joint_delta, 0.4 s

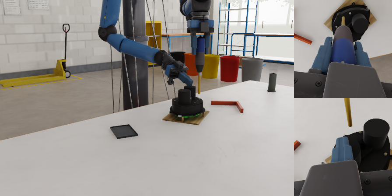R joints -29 -21 94 -73 -33 85, 461 -138 142, 91 -9 -40, -10 -100 -1, 0. L joints -40 44 59 0 -103 11, 536 -164 283, 0 1 -100, -48 -88 -1, 39. Torso joints 804. Base. Camera 1280 -1046 389, -75 61 -25, 63 77 -1

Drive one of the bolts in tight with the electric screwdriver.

R504501497519503482500 L485538427506538506461 B500500500
